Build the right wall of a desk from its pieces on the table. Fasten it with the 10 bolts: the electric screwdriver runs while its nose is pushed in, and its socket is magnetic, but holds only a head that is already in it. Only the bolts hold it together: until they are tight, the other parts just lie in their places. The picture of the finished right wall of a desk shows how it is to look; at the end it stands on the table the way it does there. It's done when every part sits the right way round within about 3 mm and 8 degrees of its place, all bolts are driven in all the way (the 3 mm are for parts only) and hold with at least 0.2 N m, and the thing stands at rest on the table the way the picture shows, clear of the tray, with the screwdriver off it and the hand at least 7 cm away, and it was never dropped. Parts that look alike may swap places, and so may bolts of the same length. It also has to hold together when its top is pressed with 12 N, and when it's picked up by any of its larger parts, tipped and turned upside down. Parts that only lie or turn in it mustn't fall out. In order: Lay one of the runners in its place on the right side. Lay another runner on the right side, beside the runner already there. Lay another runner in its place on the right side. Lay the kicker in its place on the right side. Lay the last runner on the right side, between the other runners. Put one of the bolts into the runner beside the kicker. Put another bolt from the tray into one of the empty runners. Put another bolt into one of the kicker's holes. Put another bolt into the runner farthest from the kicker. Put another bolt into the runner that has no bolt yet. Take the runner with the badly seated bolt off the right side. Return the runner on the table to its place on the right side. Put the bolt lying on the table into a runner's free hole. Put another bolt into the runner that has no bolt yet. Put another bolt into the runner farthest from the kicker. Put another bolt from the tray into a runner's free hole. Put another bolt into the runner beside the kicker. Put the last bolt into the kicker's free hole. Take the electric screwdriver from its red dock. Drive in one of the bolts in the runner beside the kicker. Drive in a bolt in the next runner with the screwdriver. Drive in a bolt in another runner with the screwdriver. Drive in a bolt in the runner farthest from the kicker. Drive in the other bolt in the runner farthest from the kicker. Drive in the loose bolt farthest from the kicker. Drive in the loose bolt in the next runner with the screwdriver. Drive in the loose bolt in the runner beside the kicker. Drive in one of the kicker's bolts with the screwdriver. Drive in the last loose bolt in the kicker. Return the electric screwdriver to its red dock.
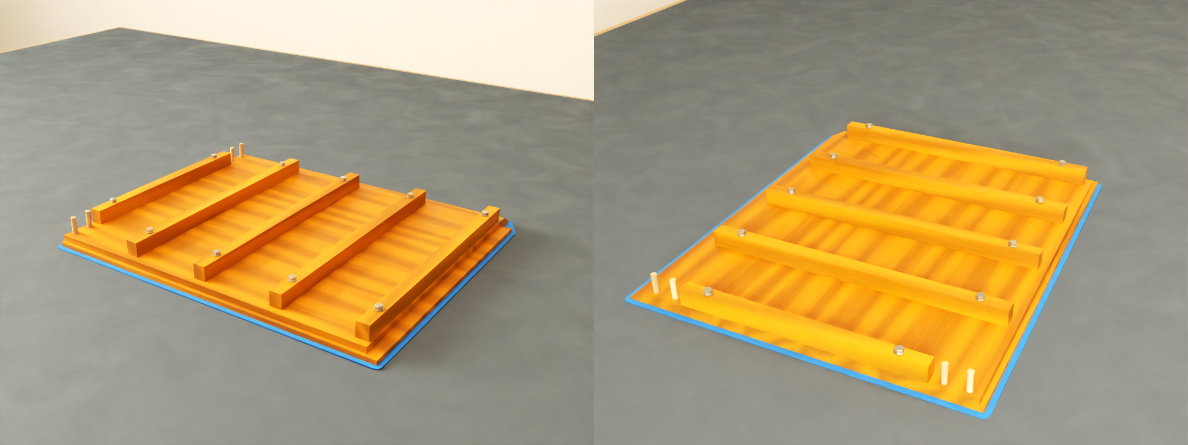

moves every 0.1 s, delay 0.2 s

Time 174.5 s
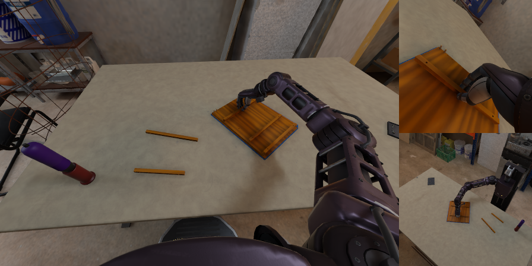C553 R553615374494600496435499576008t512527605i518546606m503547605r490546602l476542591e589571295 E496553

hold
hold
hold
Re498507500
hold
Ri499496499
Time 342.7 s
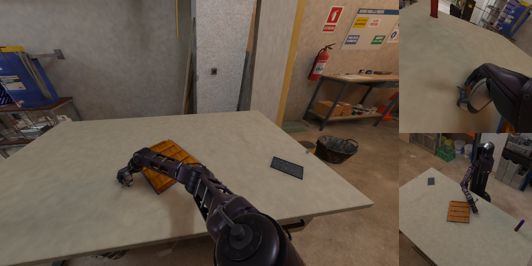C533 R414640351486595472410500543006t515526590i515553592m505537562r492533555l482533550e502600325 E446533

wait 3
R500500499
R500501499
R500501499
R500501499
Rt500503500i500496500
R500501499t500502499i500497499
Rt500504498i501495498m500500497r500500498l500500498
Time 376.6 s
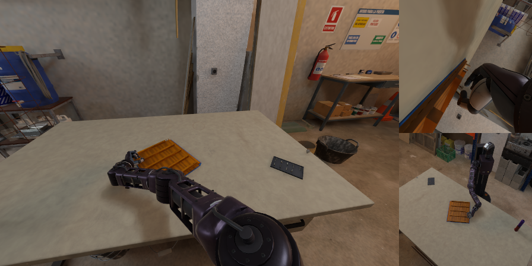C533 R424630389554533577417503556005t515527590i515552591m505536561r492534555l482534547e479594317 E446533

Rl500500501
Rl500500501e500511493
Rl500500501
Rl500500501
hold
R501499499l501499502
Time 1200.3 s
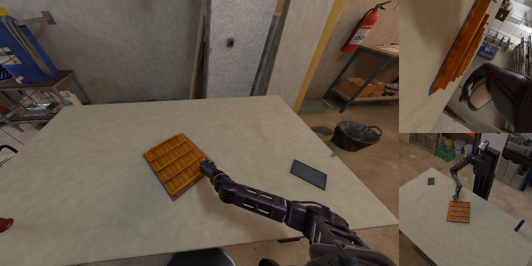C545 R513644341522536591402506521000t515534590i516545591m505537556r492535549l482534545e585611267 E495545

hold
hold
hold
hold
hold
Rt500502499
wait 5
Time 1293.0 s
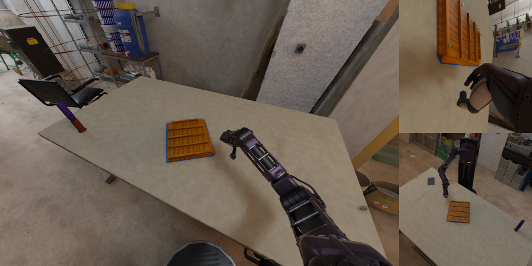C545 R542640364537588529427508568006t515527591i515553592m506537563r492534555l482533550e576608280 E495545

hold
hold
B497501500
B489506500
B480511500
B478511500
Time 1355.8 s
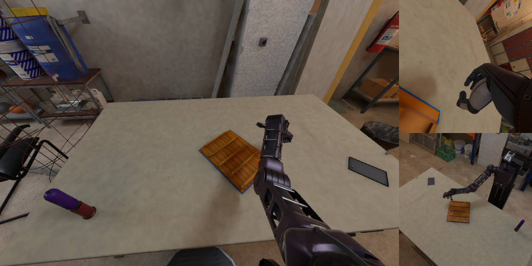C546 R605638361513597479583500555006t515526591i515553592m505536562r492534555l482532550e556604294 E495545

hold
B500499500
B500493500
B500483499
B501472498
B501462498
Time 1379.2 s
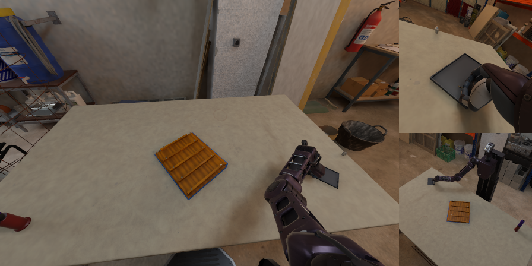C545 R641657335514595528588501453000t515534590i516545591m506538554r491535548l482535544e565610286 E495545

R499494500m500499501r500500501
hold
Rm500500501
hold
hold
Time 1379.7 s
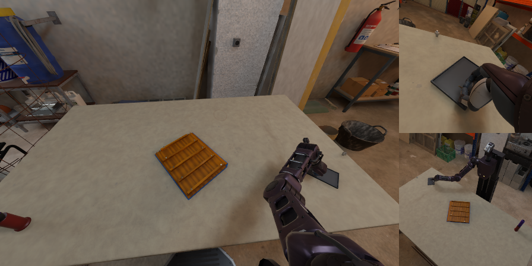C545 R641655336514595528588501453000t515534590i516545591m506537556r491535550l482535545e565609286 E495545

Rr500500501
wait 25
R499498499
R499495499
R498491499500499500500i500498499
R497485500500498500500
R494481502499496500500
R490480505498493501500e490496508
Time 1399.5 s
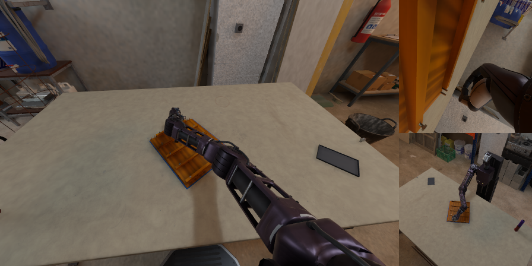C546 R480615394556540573420503560000t515534590i516545591m506537556r491535550l482535545e524589304 E495545

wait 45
R500502499
R500506499
R499509499
R499509499
R500507499
R500504499
R500502499
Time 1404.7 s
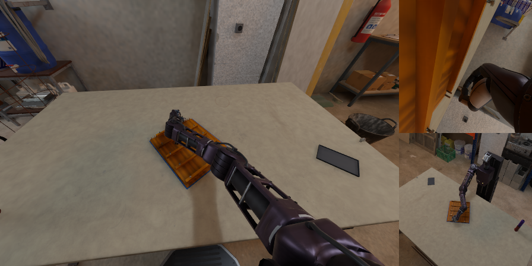C546 R480619394556540573420504560000t515534590i516545591m506537556r491535550l482535545e523590303 E495545

hold
R500500499
hold
hold
Re495507495
hold
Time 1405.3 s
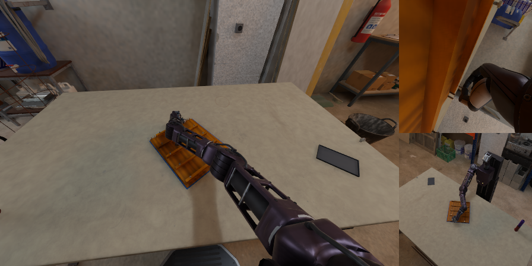C546 R480620394556540573420503560000t515534590i516545591m506537556r491535550l482535545e523591303 E495545

hold
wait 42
R500500499
hold
hold
R499500499
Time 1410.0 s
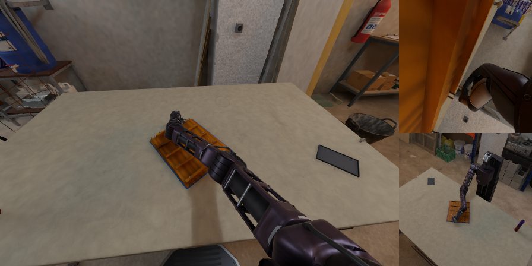C546 R480621394556540573420504560000t515534590i516545591m506537556r491535550l482535545e522593301 E495545

hold
R499500499t500501500i500499500
R500501499t500499500i500501500
Rt500497500i500503500
Rt500495500i500505500
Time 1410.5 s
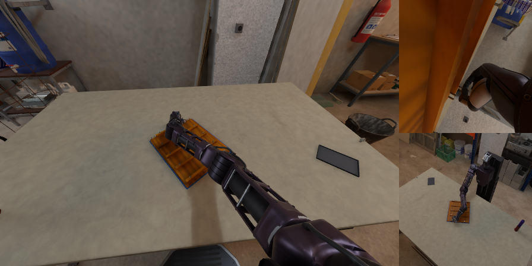C546 R480621394556540573420504560000t515534590i516545591m506537556r491535550l482535545e522593301 E495545

Rt500494500i499506500m500499503r500499502l500499502
Ri499505500m500499504r500499503l500499503
Rm500500505r500499504l500499504
Rt500499501l500499503
Rm500500503r500500502
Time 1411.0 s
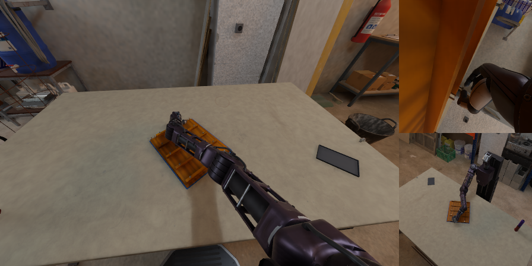C546 R480621394556540573420504560005t515527590i515552591m506537560r492534554l482533548e522593301 E495545

Rl500500501
Rl500500501
hold
hold
Re493508493
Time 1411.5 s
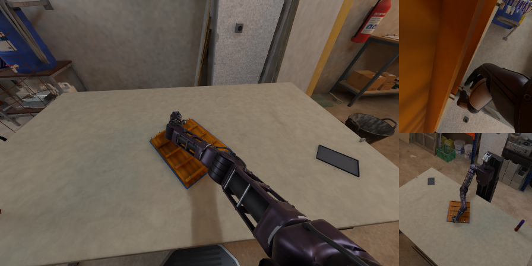C546 R480621394556540573420504560005t515527591i515552591m506536562r492534555l482533550e522593301 E495545

Rt500499500
hold
hold
hold
hold
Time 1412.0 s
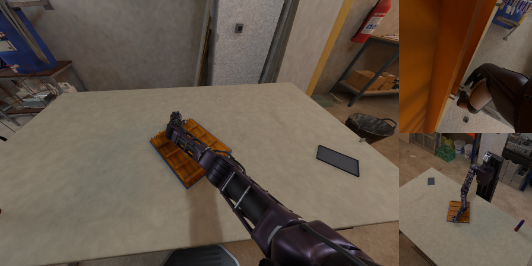C546 R480622394556540573420504560006t515526591i515552591m506536562r492534555l482533550e520595299 E495545

hold
hold
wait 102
R500497499
R500494500
R501489498500499500500t499496500i499504501e508498504
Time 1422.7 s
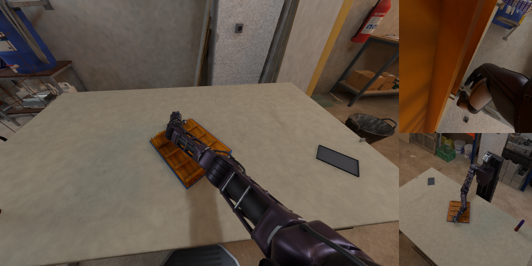C546 R480621394556540573420504560006t515526591i515552591m506536562r492534555l482533550e520595299 E495545

R504484493500498499500e520500506
R508482487500495497500t499491500i499509500
R512482481500492496500t499490500i499510500e538508503
R516481475500490495500t499492501
R519481471501489493500t499488504i499515506
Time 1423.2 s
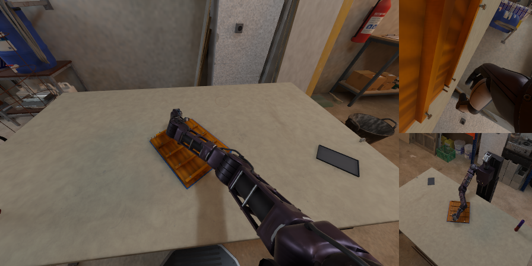C546 R483613389552538577416506554018t514518591i514561592m506536562r492534555l482533550e532596301 E495545

R521482469501488493500t499494501i499507501
R521483469500488493500t499491506i499512509
R522484469500488493500t500493505i500506505
R524486469499490494500t500489509i500513508
R526487468498492495500t500492507i500506505
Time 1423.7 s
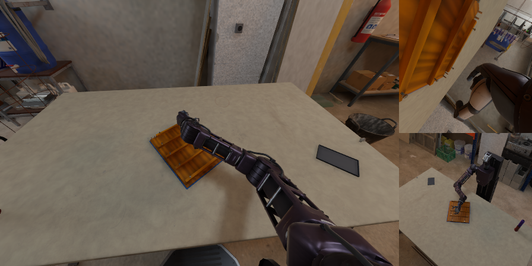C545 R494604373538531587407517534039t512505597i512577601m506536562r492534555l482533550e556598299 E495545

R525489465497493496500t500488504i500507502
R524491464497494497500t501491502i501504500
R523491468497496497500t500494500
R519492475497497497500t500497500
R513494483498498498500
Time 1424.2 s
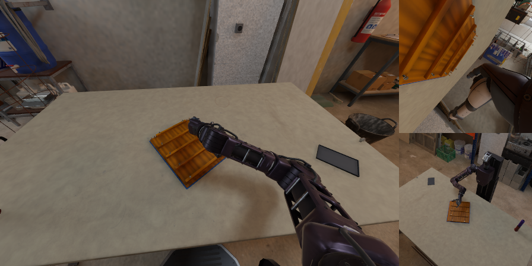C545 R508598354528533590405525520060t513490603i513589604m506536562r492534555l482533550e576595293 E495545

R508497489499499499500
R503499495
hold
hold
hold
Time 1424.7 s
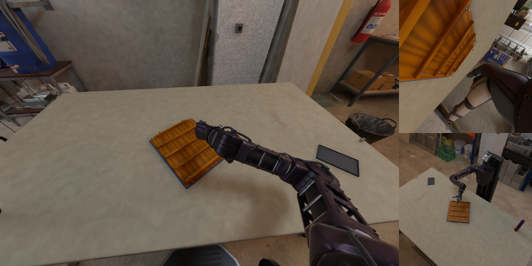C545 R511597350527534590405527519061t513489603i513589604m506536562r492534555l482533550e581593291 E495545

hold
Rm499500501
Ri501500500m499501511r500498506l500499501
Ri503500500m498511529r499502524l501498514
Ri504501500m498536540r498526544l498511534
Rm499546531r498550541l494540539
Rm500541515r499549523l491555522
Rm500524502r499534504l496542504
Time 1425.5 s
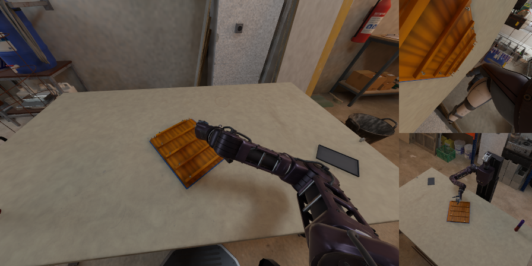C545 R511597350527534590405527519076t513489603i517590604m503565603r490554598l481542584e581593291 E495545

Rm500511499r500516498l499522493
Rl501508496
B500501501
B498505503
B495512508
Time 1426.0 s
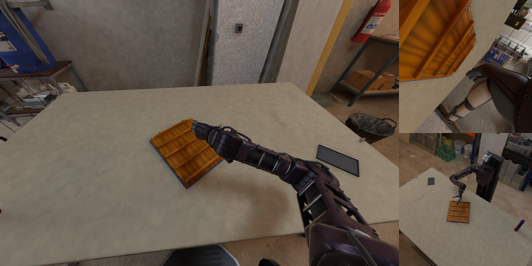C545 R511597350527534590405527519081t513489603i517590604m503590605r489590602l476587586e581593291 E495545

B492521514
B489529519
B485536524
B483541528
B480547532
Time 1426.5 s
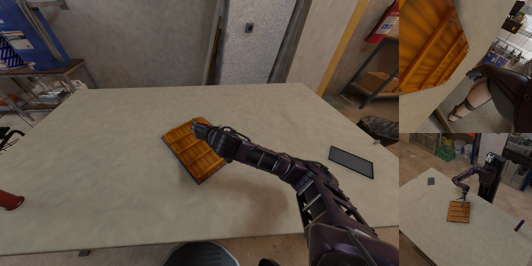C546 R510597350527534590405527519081t513489603i517590604m503590605r489590602l476588586e580593291 E495545

B478553535
B476557538
B474561541
B473563542
B473565544
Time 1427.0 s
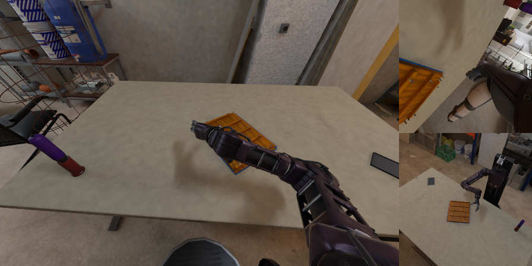C546 R510597350527534590405527519081t513489603i517590604m503590605r489590602l476588586e585593291 E495545

B473565544
B472565544
B473563543
B474561541
B475558539
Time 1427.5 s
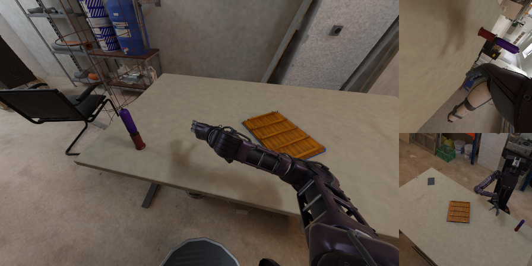C545 R511597351527534590405527519081t513489603i517590604m503590605r489590602l476588586e586593291 E495545

B477554537
B479550534
B482544529
B485537524
B488530520
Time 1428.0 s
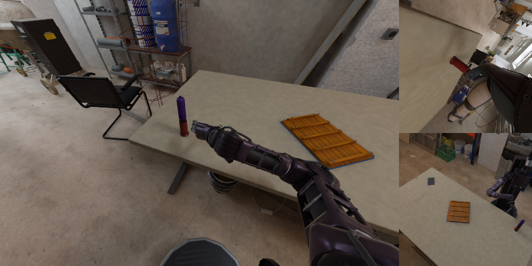C545 R511597351528534590406527519081t513489603i517590604m503590605r489590602l476588586e582593291 E495545

B491523516
B494515511
B497508505
hold
hold
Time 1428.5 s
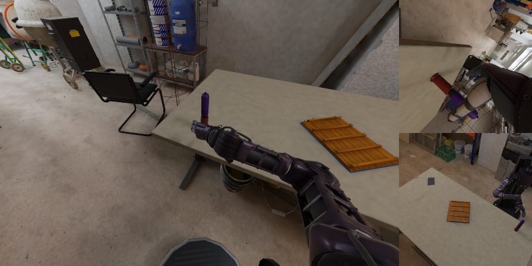C545 R511597351528534590406527519081t513489603i517590604m503590605r489590602l476588586e582593291 E495545

hold
hold
hold
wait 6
R499499502
R498499507502500501500
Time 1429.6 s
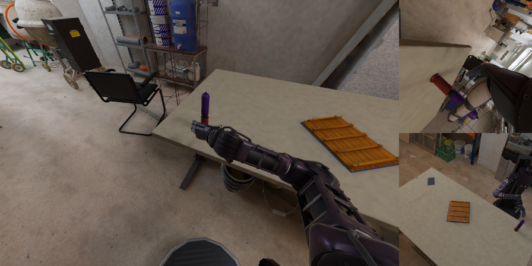C545 R511597350527534590405527519081t513489603i517590604m503590605r489590602l476588586e581593291 E495545

R495499514504499501500
R493499522505499502500
R492499526506498503500
R492499526507498503500
R493498521507499502500
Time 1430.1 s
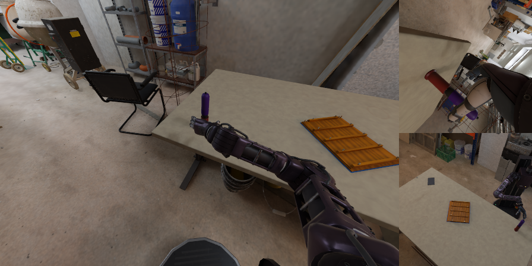C545 R508596360525529592404522519081t513489603i517590604m503590605r490590602l476588586e578594292 E495545

R494498515505499502500
R495499508503499501500
R498499503
R499499500501500500500
hold
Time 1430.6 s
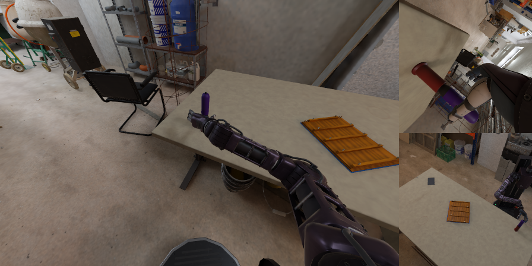C545 R506596367523523595404519519081t513489603i517590604m503590605r490590602l476588586e576595293 E495545

hold
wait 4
R500500502
R502500506
R503500512
R504500518
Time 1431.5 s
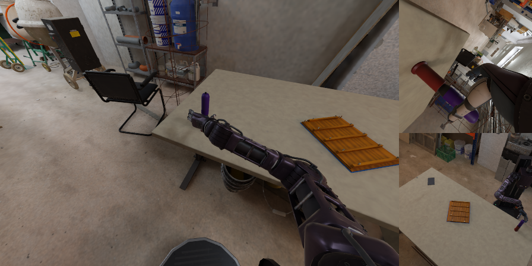C545 R506596369523522595404518519081t513489603i517590604m503590605r490590602l476588586e576595294 E495545

R504499524
R505499527t500502501i500497501m500497500r500497500l500498501
R505499527t500509503i500495502m500497501
R505498525t500522504i500489503m500493501r500494500l500496502
R504499522t501536502i500481504m500489501r500495500l500497502
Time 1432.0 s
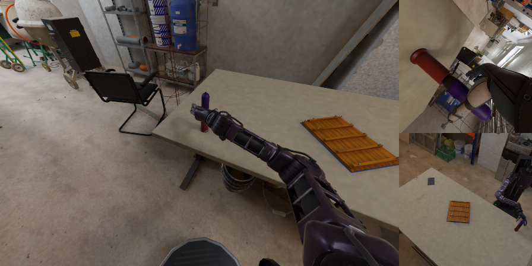C546 R510596383523522595404518519080t513494605i517586605m503587605r490587602l476586587e574591297 E495545

R503499517t501540498i500479503m500487500r500494500l500496502
R502499512t501530495i500484500m500490499r500495500l500496502
R502499509t502522492i500487498m500488498r500496500l501496502
R502499506t501507497i500494498m500494499
R501499505t499484501i500507498m500501500r500498500
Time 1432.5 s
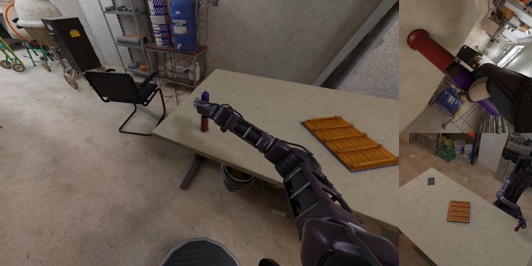C545 R512596391523522595404518519021t514534604i517563608m503572605r490580602l476581589e571588300 E495545

Rt497467503i500515499m500508501r500498500l500498501
Rt498468502i500515499
Ri500509499
hold
hold
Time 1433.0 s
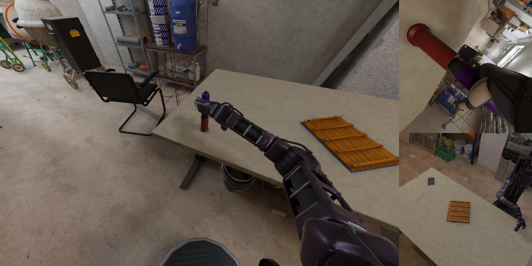C546 R512595392523522595404518519059t513505605i517576606m503576605r490577602l477578591e571587300 E495545

Rt500502500i500496500m500495500r500495500l500495501
hold
Ri500495500m500495500r500495500l500495501
Rt500502500i500496500m500495500r500495500l500495500
Rt500502500i500496500m500495500r500495500l500495500
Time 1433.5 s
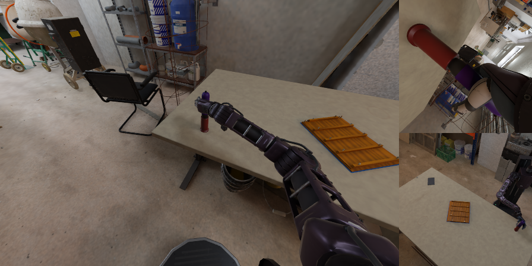C546 R512595392523522595404518519056t513504605i517573605m503572605r490573602l477573592e571587300 E495545

Ri500495500m500495500r500495500l500496500
Rt500502500i500495500m500495500r500495500l500496500
Rt500503500i500495500m500495500r500495500l500496500
Ri500495500m500494500r500495500l500496500
Rt500503500i500495500m500494500r500495500l500496500
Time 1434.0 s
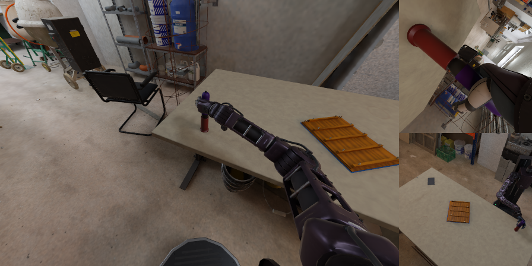C546 R512595392523522595404518519045t513507605i517565605m503563606r490564602l477565592e571587300 E495545

Rt500503500i500495500m500494500r500495500l500495500
Rt500504500i500495500m500494500r500495500
Rt500504500i500495500m500494500r500495500l500495500
Rt500505500i500494500m500494500r500495500l500495500
Rt500506500i500494500m500494500r500495500l500495500
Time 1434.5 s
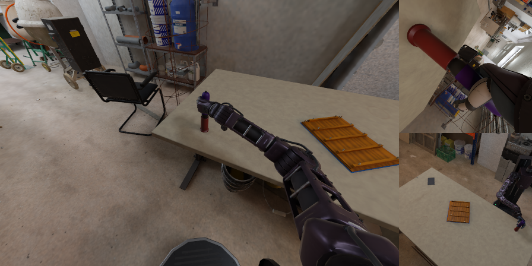C546 R512595392523522595404518519033t513512605i517558605m503555606r490558602l477559592e571587300 E495545

Rt500507500i501500500m500494500r500495500l500495500
Rt500507500m500494500r500495500l500494500
Rt500507500i500502500m500494500r500495500l500494500
Rt500507500i500501500m500494500r500495500l500494500
Rt500507500r500495500l501494500
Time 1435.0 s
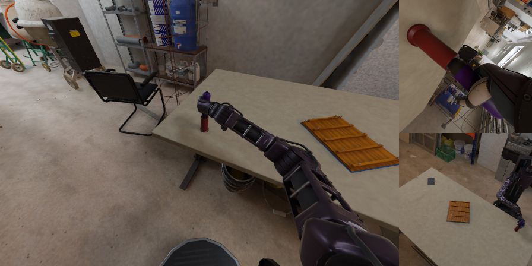C546 R512595392523522595404518519018t513521605i518556606m503546606r490550602l476551592e571587300 E495545

Rt500507500r500495500l501495500
Rt499507500r500495500
Rt499507500
Rt500508497i500496499m500497498r500499500
Rt503523489i499487496m500493496
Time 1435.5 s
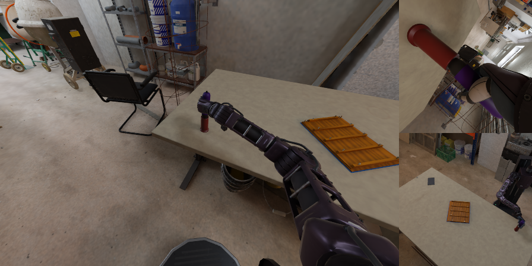C546 R512595392523522595404518519008t512529605i518557606m503542606r490543602l477544592e571587300 E495545

Rt505535479i499479493m501490494l500499499
Rt505534477i499480491m501490494l501498499
Rt503527483i500485494m501493496l501496498
Rt503524485m500497498l501496498
Rt503523486i501485494
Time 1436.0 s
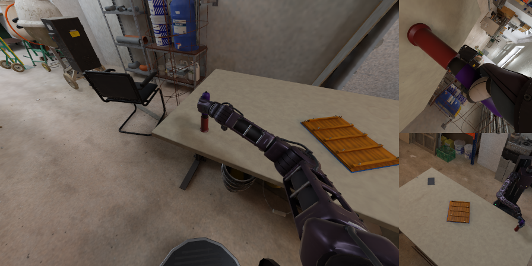C546 R512595392523522595404518519000t514542599i516549603m504533601r490543602l477543591e571587300 E495545

Rl500499500
Rm500497498
R499497498t502523486
R499493498l501499500
R499485499
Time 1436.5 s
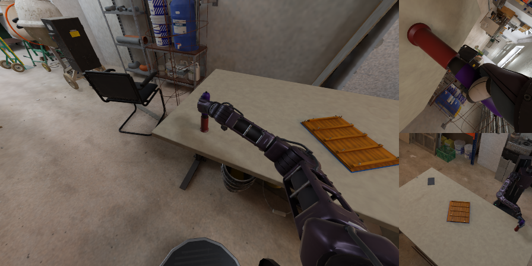C546 R512595392523522595404519519000t515541600i518548603m504533600r490543602l477542591e571587300 E495545

R499476499t501522487
R499470499500500500500
R499466499
R500465499l501498499
R500465499t501521488
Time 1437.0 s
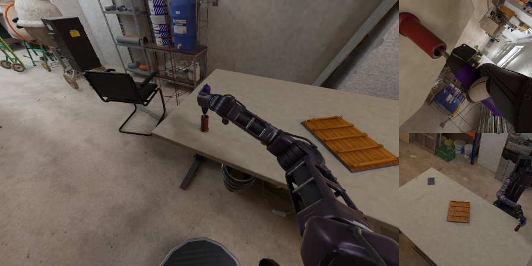C546 R512583392523522595404518519000t514541600i518548603m504533600r490543602l478542591e572580303 E495545

R499468498
R498473498
R499479498
R499485499
R499491499m500497498
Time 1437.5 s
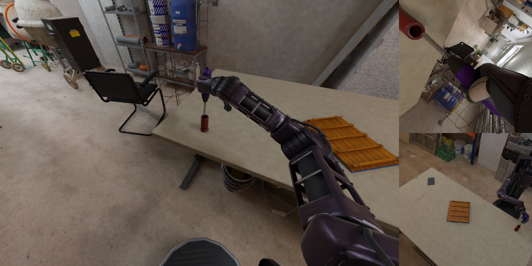C546 R512568392523522595404518519000t514541600i518548603m504533600r490543602l478541590e572572305 E495545

Rt500520489
Rl500498499
R499498499
hold
Rl499500500
hold
